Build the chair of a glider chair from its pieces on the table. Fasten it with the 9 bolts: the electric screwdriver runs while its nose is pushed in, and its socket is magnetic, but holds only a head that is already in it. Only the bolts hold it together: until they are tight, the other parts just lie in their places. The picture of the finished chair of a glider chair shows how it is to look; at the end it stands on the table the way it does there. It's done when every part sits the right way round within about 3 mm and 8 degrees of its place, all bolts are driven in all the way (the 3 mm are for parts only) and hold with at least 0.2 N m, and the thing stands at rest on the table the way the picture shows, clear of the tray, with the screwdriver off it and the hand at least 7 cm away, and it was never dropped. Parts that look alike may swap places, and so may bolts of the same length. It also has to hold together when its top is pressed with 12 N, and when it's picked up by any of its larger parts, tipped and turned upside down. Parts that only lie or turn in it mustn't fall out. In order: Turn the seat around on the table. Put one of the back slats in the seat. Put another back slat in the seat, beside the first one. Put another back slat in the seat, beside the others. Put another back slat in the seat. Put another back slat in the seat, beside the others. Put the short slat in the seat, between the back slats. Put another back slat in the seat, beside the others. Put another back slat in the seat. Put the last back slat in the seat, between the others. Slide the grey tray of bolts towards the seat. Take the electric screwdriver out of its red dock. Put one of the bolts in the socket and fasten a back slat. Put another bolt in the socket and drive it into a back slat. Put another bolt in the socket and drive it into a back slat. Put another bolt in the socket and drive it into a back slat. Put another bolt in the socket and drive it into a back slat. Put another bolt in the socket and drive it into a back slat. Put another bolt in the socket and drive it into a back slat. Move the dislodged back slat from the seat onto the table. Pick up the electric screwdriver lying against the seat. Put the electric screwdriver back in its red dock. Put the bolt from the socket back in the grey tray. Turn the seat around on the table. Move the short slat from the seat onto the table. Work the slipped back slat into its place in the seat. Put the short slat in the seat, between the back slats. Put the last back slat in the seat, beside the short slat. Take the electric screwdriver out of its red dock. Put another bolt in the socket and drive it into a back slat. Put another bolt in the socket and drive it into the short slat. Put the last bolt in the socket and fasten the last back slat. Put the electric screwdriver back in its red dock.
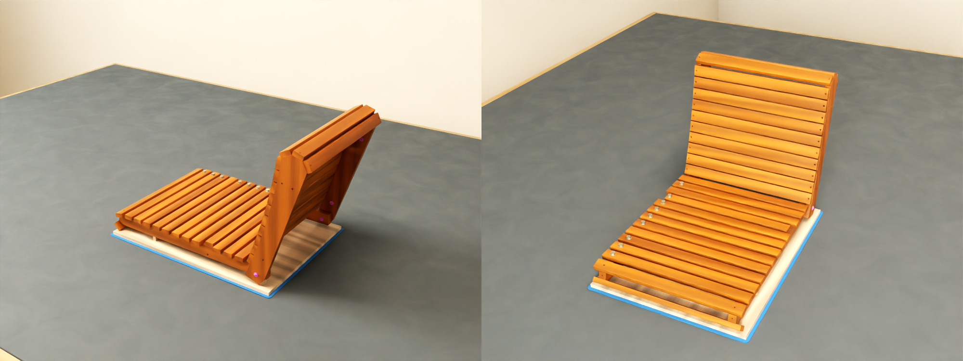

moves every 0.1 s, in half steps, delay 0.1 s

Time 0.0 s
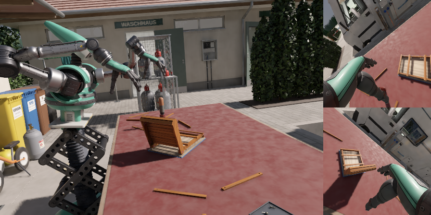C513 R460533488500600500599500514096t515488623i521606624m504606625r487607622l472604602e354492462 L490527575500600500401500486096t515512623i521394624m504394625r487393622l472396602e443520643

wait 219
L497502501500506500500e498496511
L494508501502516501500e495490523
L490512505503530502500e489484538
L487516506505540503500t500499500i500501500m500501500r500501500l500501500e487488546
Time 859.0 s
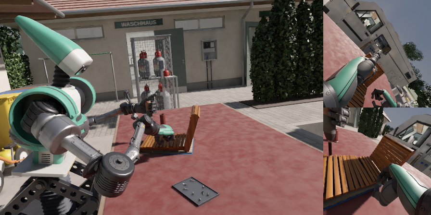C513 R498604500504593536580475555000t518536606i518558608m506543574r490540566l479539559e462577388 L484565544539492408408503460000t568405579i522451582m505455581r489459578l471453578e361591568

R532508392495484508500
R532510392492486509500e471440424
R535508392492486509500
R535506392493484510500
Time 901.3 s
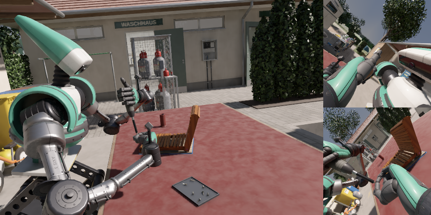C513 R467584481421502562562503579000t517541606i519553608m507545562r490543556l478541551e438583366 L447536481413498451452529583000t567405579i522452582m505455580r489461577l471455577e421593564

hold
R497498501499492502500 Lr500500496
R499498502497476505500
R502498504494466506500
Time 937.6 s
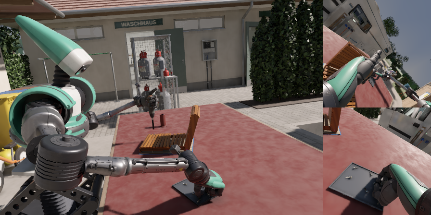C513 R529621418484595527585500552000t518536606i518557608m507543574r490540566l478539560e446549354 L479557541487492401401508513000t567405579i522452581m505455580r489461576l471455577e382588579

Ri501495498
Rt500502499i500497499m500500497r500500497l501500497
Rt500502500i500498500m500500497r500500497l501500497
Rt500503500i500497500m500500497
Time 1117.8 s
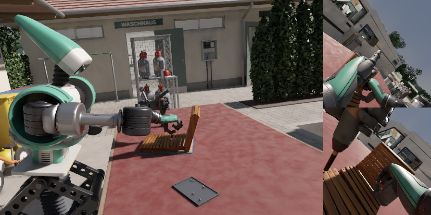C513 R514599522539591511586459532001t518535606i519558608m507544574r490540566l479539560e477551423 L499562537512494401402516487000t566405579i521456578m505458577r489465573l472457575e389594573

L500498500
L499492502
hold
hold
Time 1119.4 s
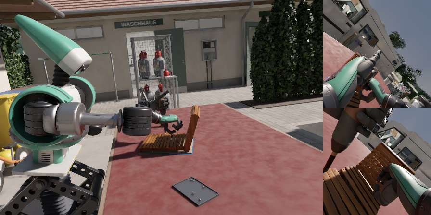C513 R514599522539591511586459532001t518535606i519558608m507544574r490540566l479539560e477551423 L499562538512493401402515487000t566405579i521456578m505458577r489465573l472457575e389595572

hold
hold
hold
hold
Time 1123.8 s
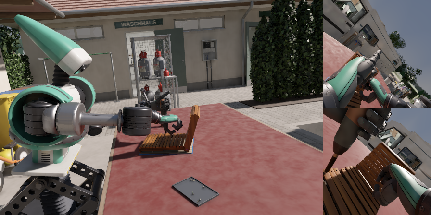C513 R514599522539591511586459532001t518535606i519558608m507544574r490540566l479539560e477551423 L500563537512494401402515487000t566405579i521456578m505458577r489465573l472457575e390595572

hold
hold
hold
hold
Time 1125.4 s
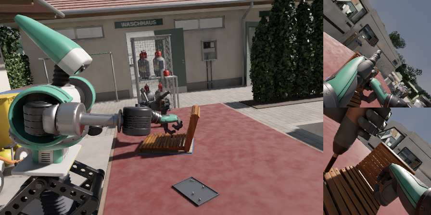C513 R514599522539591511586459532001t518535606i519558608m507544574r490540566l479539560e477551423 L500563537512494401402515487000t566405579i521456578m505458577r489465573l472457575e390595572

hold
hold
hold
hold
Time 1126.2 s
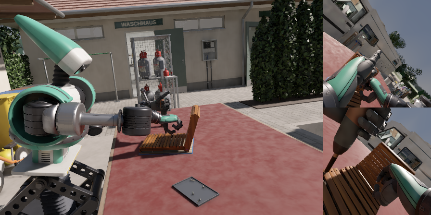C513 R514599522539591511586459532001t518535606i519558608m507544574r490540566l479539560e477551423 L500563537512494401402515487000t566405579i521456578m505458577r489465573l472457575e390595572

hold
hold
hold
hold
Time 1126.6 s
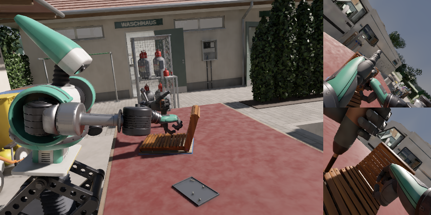C513 R514599522539591511586459532001t518535606i519558608m507544574r490540566l479539560e477551423 L500563537512494401402515487000t566405579i521456578m505458577r489465573l472457575e390595572

hold
hold
hold
R493494496494500501500
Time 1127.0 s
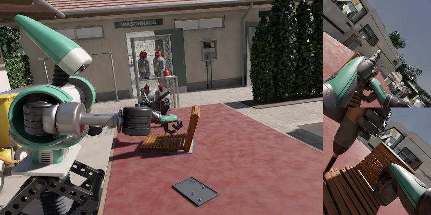C513 R514599522539591511586459532001t518535606i519558608m507544574r490540566l479539560e477551423 L500563537512494401402515487000t566405579i521456578m505458577r489465573l472457575e390595572

R486486488484500502500 L499500502497500501500
R474476481472498503500 L499502502
R465470473463498505500e504458512 L500504500
R459462464454496508500 L500506500498500499500
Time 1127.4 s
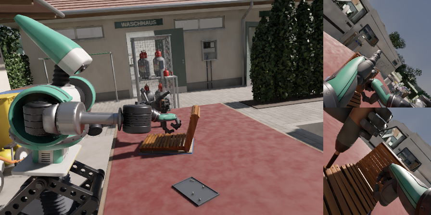C513 R512597519538592503586464536001t518535606i519558608m507544574r490540566l479539560e478548424 L500563538512493401402515487000t566405579i521456578m505458577r489465573l472457575e390595572

R455458456444494513500 L500508500
R452456452439492517500 L500508500497500501500
R451458451438490522500 L500510500i500501497
R455460449440488525500e493454517
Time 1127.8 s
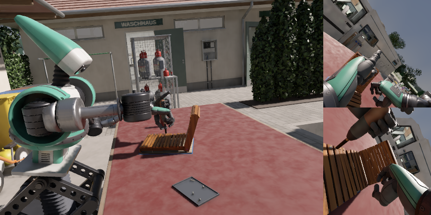C513 R503589510532590472586485549001t518535606i519558608m507544574r490540566l479539560e478538427 L500564537512493401402516487000t566405579i521456578m505458577r489465573l472457575e390596571

R459464449441486528500
R463468447443486529500e491450513
R466474446445484533500e488436511 L500510500
R471474445449484538500e484422506
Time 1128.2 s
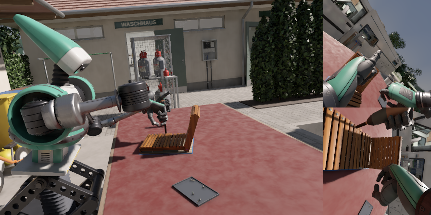C513 R493581498521577440580521555001t518535606i519558608m507544574r490540566l479539560e477530430 L500564537512493401402516487000t566405579i521456577m505458577r489465573l472457575e390595571

R474478445451484542500e484432502
R478484442456482545500e488450497 Le499510497
R482486443461480549500e492470490
R488486442464480551500e494472484 Le498500492
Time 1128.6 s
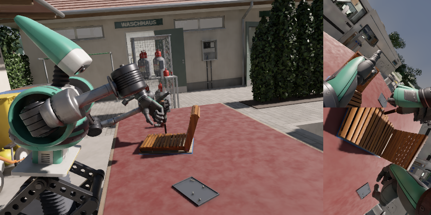C513 R487577486511558419563559551001t518535606i519558608m507544574r490540566l479539560e474517430 L500565537512494401402516487000t566405579i521456577m505458577r489465573l472457575e390596571

R489496440469480554500
R494506439474478555500e505500474
R504496443480478556500e504494469 Le499504497
R506504439486478558500 L500506500494500501500
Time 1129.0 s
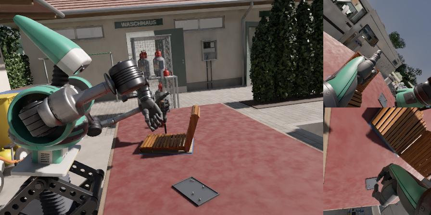C513 R485575474506542410529586542001t518535606i519558608m507544574r490540566l479539560e474515426 L500565537512494401402516487000t566405579i521456577m505458577r489465573l472457575e390595571

R507514438491478561500
R516512439499476559500e511524450 L503506499
R521518439504476560500e504506457
R525522440510476557500e499496461 Le499502494
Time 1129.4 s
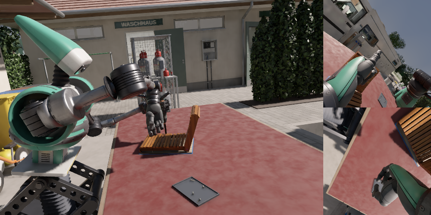C513 R486576462505538408485592537001t518535606i519558608m507544574r490540566l479539560e476518418 L500565538512493401402516487000t566405579i521456577m505458577r489465573l472457575e390596571

R531526441516476556500
R538528441523476553500e504528450
R542542436527476554500e506542451
R548542438532476550500e501528458
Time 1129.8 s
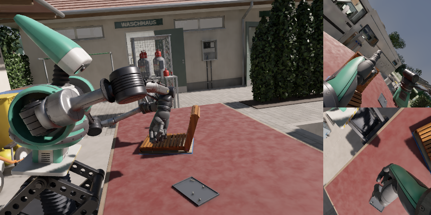C513 R492582450504550413446574540001t518535606i519558608m507544574r490540566l479539560e476521409 L500565537513493401402516487000t566405579i521456577m505458577r489465573l472457575e390595571

R554542440540476545500
R557550442543476540500 L500508500
R562550442546476535500e501548472
R562554445547476531500
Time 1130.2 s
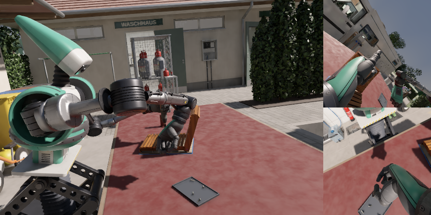C513 R502591438497571429420541544001t518535606i519558608m507544574r490540566l479539560e477528400 L500565538513493401402516487000t566405579i521456577m505458577r489465573l472457575e390596571

R561554451546478525500
R555554457543480518500
R548552462537482512500
R541546470532486509500
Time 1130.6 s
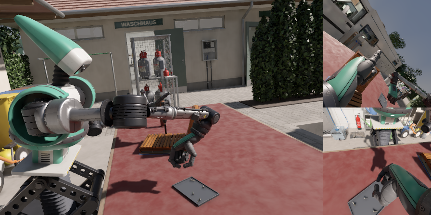C513 R513603429491588454409512540001t518535606i519558608m507544574r490540566l479539560e477538399 L500565537513493401402516487000t566405579i521456577m505458577r489465573l472457575e390596571

R533542479524490506500
R522534488517492504500
R512530493
R504520498
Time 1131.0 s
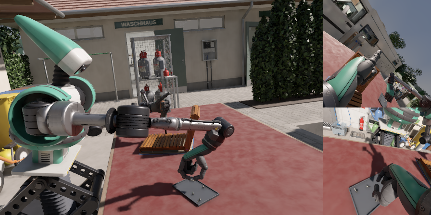C513 R520612424489595470406500534001t518535606i519558608m507544574r490540566l479539560e478546403 L500565537513493401402515487000t566405579i521456577m505458577r489465573l472457575e390596571

R500510500
hold
hold
hold
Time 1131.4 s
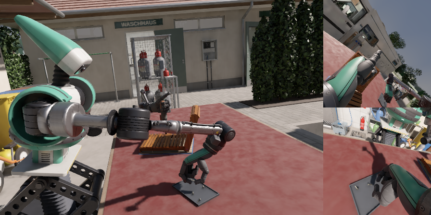C513 R520615424489595471406499533001t518535606i519558608m507544574r490540566l479539560e478547404 L500565537512493401402515487000t566405579i521456577m505458577r489465573l472457575e390596571

hold
hold
Lr500500495
hold
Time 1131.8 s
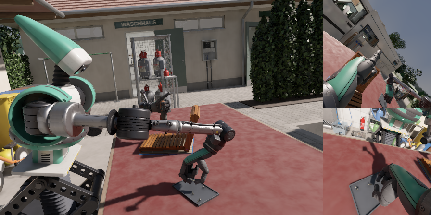C513 R520615424489595471406500533001t518535606i519558608m507544574r490540566l479539560e478547404 L500565538513493401402515486000t566405580i521456577m505458577r489464573l471457575e390596571

Li500501497
hold
hold
Li500501496
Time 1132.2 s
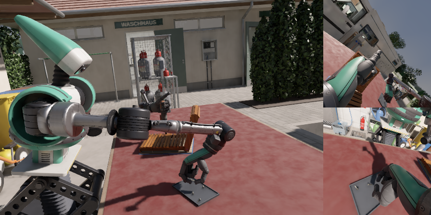C513 R520615424489595471406500533001t518535606i519558608m507544574r490540566l479539560e478547404 L500565538512493401402516487000t566405580i521457577m505458577r489465573l472457575e390596571

hold
hold
hold
hold
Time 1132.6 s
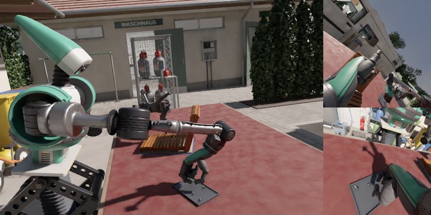C513 R520615424489595471406500533001t518535606i519558608m507544574r490540566l479539560e478547404 L500565538512493401402516487000t566405580i521457577m505458577r489465573l472457575e390596571

hold
hold
hold
hold
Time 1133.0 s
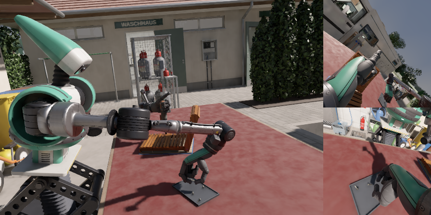C513 R520615424489595471406500533001t518535606i519558608m507544574r490540566l479539560e478547404 L500565538512493401402516487000t566405580i521457577m505458577r489465573l472457575e390596571

hold
hold
hold
hold
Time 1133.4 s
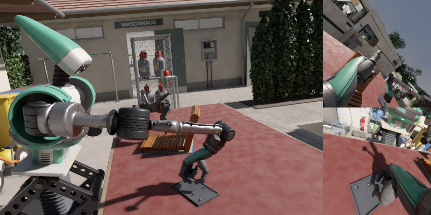C513 R520615424489595471406500533001t518535606i519558608m507544574r490540566l479539560e478547404 L500565538512493401402516487000t566405580i521457577m505458577r489465573l472457575e390596571

hold
hold
hold
hold
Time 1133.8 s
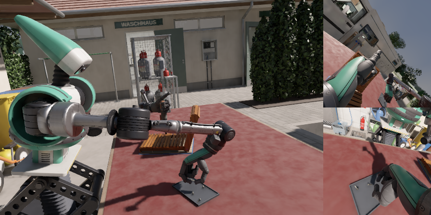C513 R520615424489595471406500533001t518535606i519558608m507544574r490540566l479539560e478547404 L500565538512493401402516487000t566405580i521457577m505458577r489465573l472457575e390596571

hold
hold
hold
hold
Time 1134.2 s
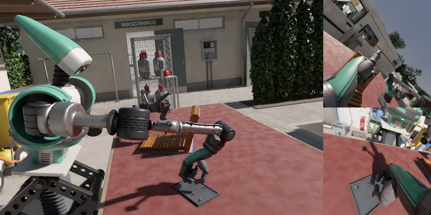C513 R520615424489595471406500533001t518535606i519558608m507544574r490540566l479539560e478547404 L500565538512493401402516487000t566405580i521457577m505458577r489465573l472457575e390596571

hold
hold
hold
hold
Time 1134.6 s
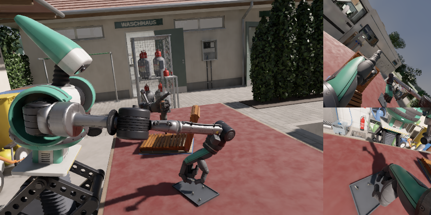C513 R520615424489595471406500533001t518535606i519558608m507544574r490540566l479539560e478547404 L500565538512493401402516487000t566405580i521457577m505458577r489465573l472457575e390596571

hold
hold
hold
hold
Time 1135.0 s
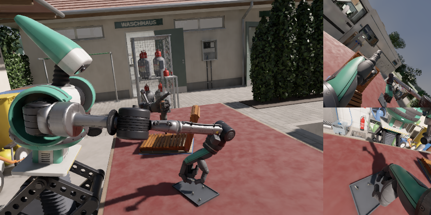C513 R520615424489595471406500533001t518535606i519558608m507544574r490540566l479539560e478547404 L500565538512493401402516487000t566405580i521457577m505458577r489465573l472457575e390596571

hold
hold
hold
hold
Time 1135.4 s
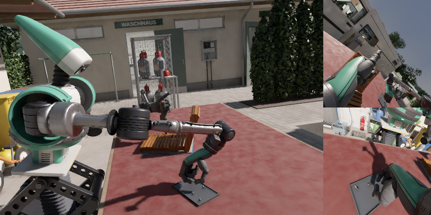C513 R520615424489595471406500533001t518535606i519558608m507544574r490540566l479539560e478547404 L500565538512493401402516487000t566405580i521457577m505458577r489465573l472457575e390596571

hold
hold
hold
hold
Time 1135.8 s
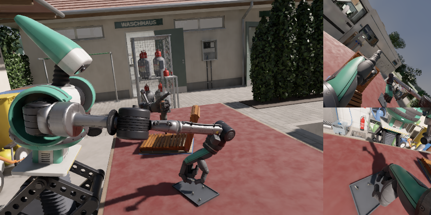C513 R520615424489595471406500533001t518535606i519558608m507544574r490540566l479539560e478547404 L500565538512493401402516487000t566405580i521457577m505458577r489465573l472457575e390596571

hold
hold
hold
L500506500
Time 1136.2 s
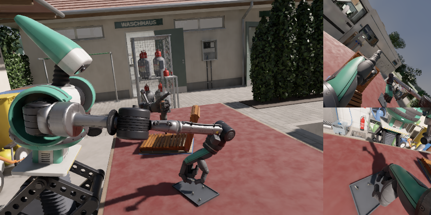C513 R520615424489595471406500533001t518535606i519558608m507544574r490540566l479539560e478547404 L500565538512493401402516487000t566405580i521457577m505458577r489465573l472457575e390596571

L500508500
L500510500
hold
hold
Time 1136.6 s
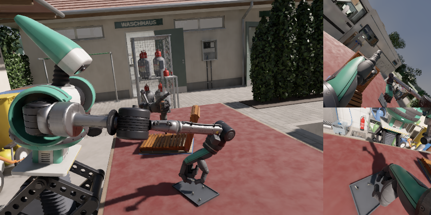C513 R520615424489595471406500533001t518535606i519558608m507544574r490540566l479539560e478547404 L500566538512493401402516487000t566405580i521457577m505458577r489465573l472457575e390596571

hold
hold
hold
hold
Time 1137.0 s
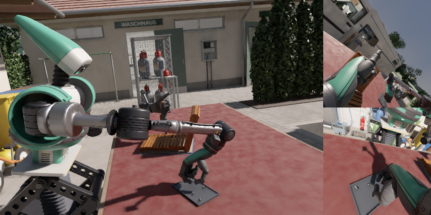C513 R520615424489595471406500533001t518535606i519558608m507544574r490540566l479539560e478547404 L500566538512494401402516487000t566405580i521457577m505458577r489465573l472457575e390596571

hold
L501508498
hold
hold
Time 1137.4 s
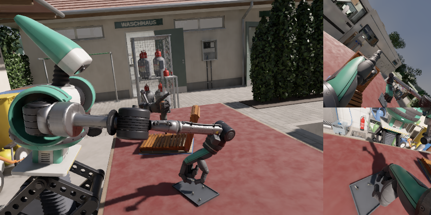C513 R520615424489595471406500533001t518535606i519558608m507544574r490540566l479539560e478547404 L500566538512494401402516487000t566405580i521457577m505458577r489465573l472457575e390596571

hold
hold
hold
hold
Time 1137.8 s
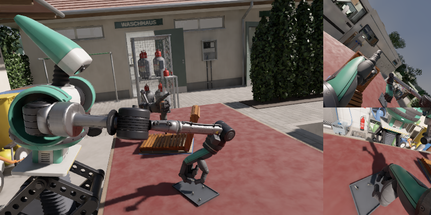C513 R520615424489595471406500533001t518535606i519558608m507544574r490540566l479539560e478547404 L500566537512494401402516487000t566405580i521457577m505458577r489465573l472457575e390596571

hold
hold
hold
hold
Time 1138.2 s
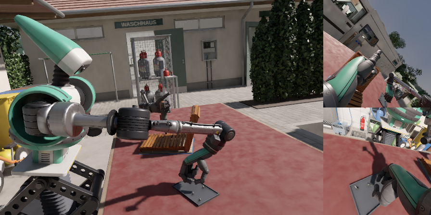C513 R520615424489595471406500533001t518535606i519558608m507544574r490540566l479539560e478547404 L500566537512494401402516487000t566405580i521457577m505458577r489465573l472457575e390596571

L502504501
L502500501
L502496501
L500496500
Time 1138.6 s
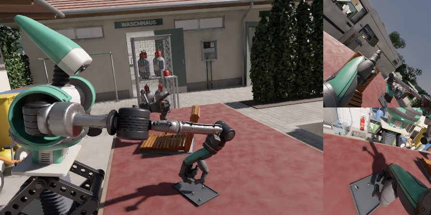C513 R520615424489595471406500533001t518535606i519558608m507544574r490540566l479539560e478547404 L500565538512494401402516487000t566405580i521457577m505458577r489465573l472457575e390596571

R500500500 L500496500
hold
L499504497
L499508497
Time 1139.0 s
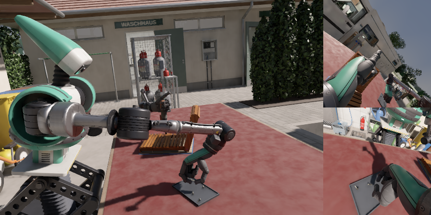C513 R520615424489595471406500533001t518535606i519558608m507544574r490540566l479539560e478547404 L500565538512493401402515487000t566405580i521457577m505458577r489465573l472457575e390596571

L499512497
L500512500
L500512500m500501496
L499510497
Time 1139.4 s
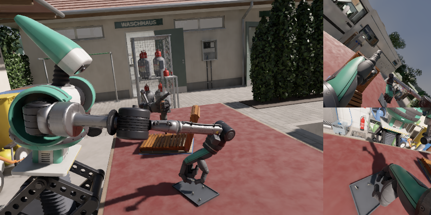C513 R520615424489595471406500533001t518535606i519558608m507544574r490540566l479539560e478547404 L500566538513493401402516486000t566405580i521457577m505457577r489464573l471457575e390596571

hold
hold
hold
hold
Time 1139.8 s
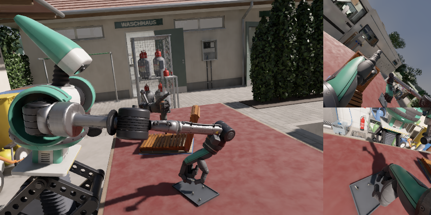C513 R520615424489595471406500533001t518535606i519558608m507544574r490540566l479539560e478547404 L500566537512494401402516487000t566405579i521457577m505458577r489465573l472457575e390596571

hold
hold
L502508501
hold
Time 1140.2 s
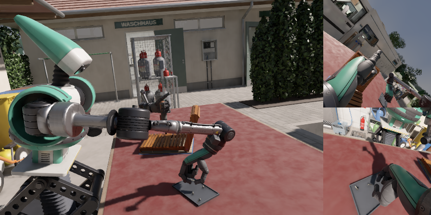C513 R520615424489595471406500533001t518535606i519558608m507544574r490540566l479539560e478547404 L500566537512494401402516487000t566405579i521457577m505458577r489465573l472457575e390596571

hold
hold
hold
hold
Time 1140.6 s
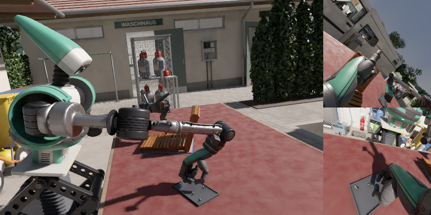C513 R520615424489595471406500533001t518535606i519558608m507544574r490540566l479539560e478547404 L500566537512494401402516487000t566405579i521457577m505458577r489465573l472457575e390596571

hold
hold
hold
hold
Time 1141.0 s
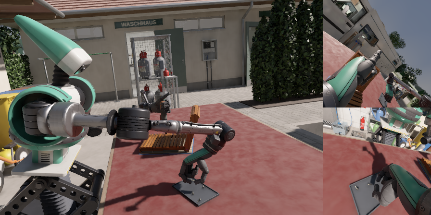C513 R520615424489595471406500533001t518535606i519558608m507544574r490540566l479539560e478547404 L500566537512494401402516487000t566405579i521457577m505458577r489465573l472457575e390596571

R499504497 L500496500497500501500
R498506492500498500500 L498482499499500502500
R497510486 L498464499
R495508485500498500500 L498448499498500499500
